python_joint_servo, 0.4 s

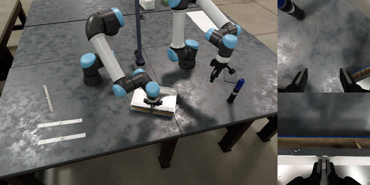R joints 22 24 101 113 75 45, 487 -34 76, -31 16 -94, -43 -90 -1, 7. L joints -14 -10 117 106 90 -159, 481 384 230, 0 -1 -100, 57 -82 1, 60. Camera 1227 -321 1076, -65 16 -74, 24 97 0
right.servo_j([0.384, 0.426, 1.762, 1.964, 1.304, 0.792])
right.gripper.move(0.007)
left.servo_j([-0.239, -0.181, 2.038, 1.856, 1.571, -2.779])
left.gripper.move(0.060)

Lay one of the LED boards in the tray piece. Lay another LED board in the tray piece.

right.servo_j([0.384, 0.433, 1.768, 1.977, 1.305, 0.792])
right.gripper.move(0.000)
